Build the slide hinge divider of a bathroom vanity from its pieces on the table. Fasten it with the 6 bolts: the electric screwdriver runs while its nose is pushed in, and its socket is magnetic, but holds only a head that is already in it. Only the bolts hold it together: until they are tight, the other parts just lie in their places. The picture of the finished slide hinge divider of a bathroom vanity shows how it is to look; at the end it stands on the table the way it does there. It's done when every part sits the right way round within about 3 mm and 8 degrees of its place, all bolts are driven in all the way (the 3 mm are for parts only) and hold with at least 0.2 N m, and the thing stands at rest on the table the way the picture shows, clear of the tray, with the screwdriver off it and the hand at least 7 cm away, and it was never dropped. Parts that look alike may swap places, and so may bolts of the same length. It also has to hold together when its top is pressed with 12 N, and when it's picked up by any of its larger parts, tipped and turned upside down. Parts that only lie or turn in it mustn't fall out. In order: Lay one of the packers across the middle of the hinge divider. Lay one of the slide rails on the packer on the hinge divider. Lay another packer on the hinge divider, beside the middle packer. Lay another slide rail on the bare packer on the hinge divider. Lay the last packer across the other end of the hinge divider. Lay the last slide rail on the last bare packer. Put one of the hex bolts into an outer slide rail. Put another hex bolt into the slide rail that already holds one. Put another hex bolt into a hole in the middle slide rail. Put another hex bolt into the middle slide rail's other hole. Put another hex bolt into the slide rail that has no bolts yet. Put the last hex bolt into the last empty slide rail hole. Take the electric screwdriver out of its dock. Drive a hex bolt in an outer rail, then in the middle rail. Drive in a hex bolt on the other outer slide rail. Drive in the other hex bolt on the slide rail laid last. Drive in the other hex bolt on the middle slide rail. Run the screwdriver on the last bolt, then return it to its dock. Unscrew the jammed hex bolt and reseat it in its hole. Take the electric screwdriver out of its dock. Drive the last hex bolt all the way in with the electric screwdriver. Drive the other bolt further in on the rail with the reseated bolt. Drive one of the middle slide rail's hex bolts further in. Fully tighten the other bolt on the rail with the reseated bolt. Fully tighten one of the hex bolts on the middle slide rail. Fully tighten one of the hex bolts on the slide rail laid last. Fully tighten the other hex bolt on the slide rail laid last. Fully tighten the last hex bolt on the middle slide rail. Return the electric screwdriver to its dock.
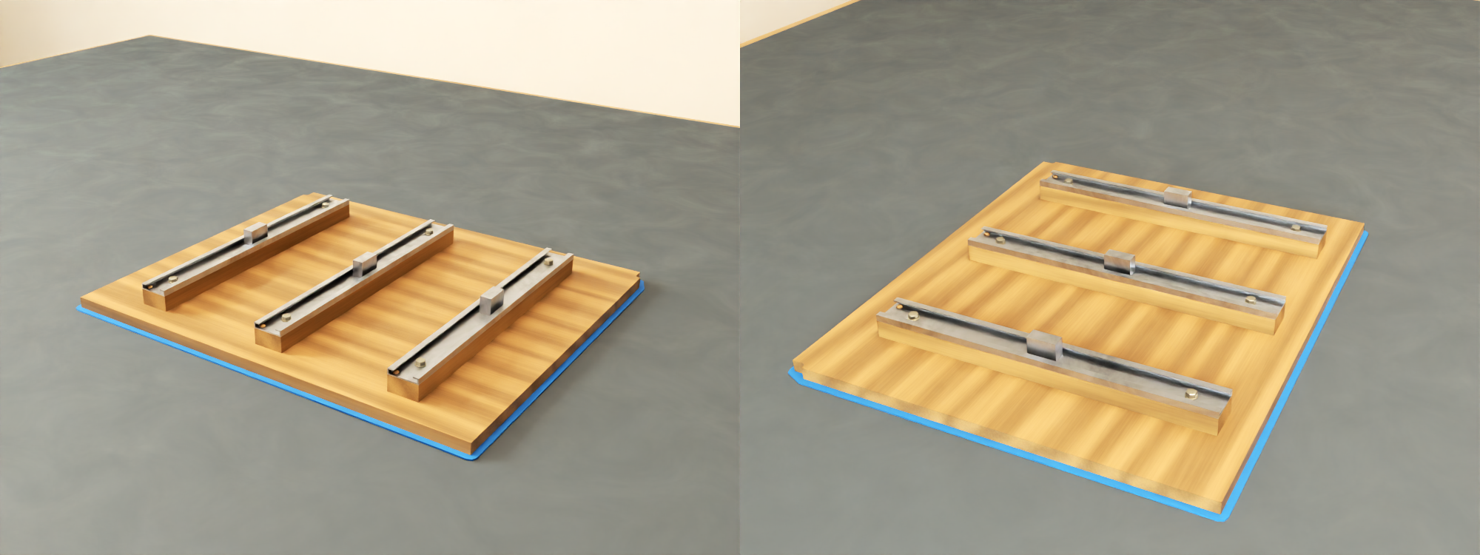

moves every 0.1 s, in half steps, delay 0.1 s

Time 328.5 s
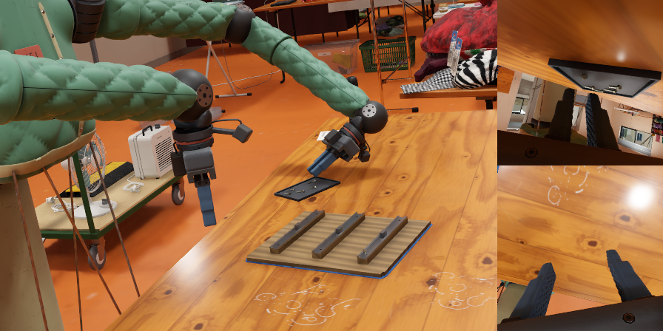C517 R466614552500600499513499401060e381521466 L518653715419553476529501404015e483557799

L498508501
L497508499
L497508499
L497506499
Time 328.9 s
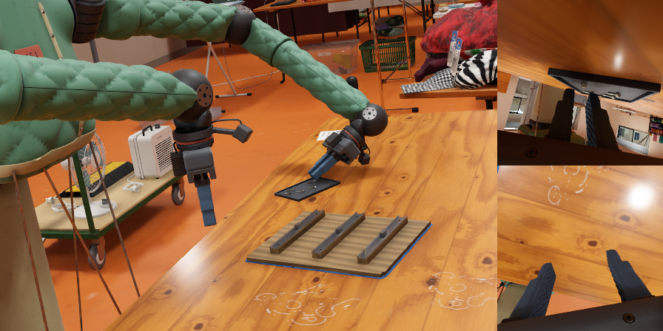C517 R466614552500600499513499401060e381521466 L519656715419553475530501405015e483558799

L497504499
L497504499
L497502499
L497502499
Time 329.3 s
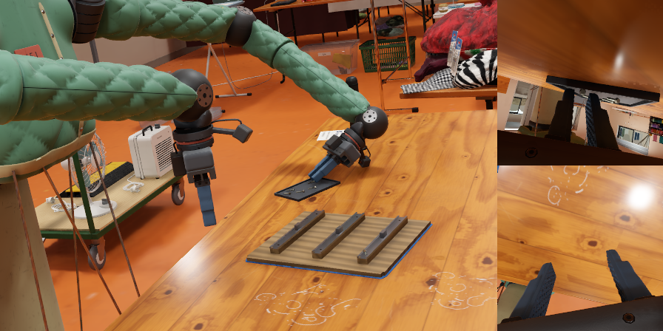C517 R466614552500600499513499401060e381521466 L519657715419553475530501405015e483558798

L497502499
L497496499
hold
hold
hold
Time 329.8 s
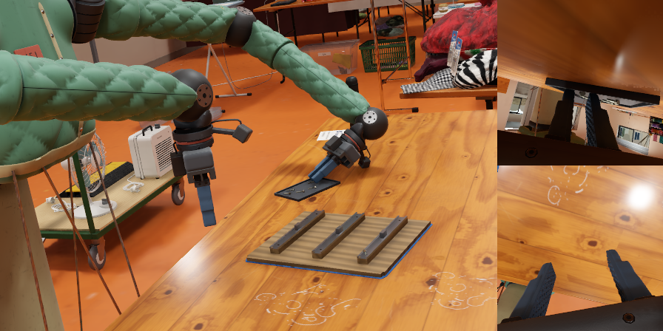C517 R466614552500600499513499401060e381521466 L519658715419553475530501405015e483559798

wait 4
L497498499500500500485
hold
hold
hold
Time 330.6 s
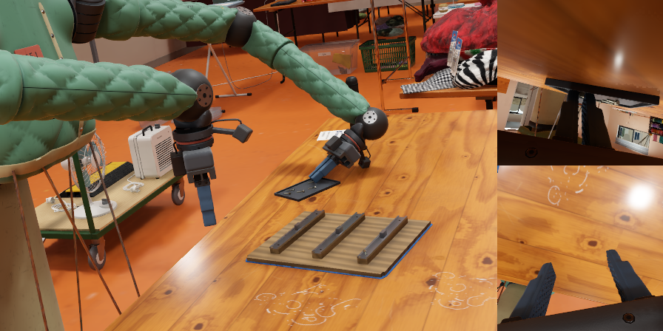C517 R466614552500600499513499401060e381521466 L519658715419553475530501405006e483559798

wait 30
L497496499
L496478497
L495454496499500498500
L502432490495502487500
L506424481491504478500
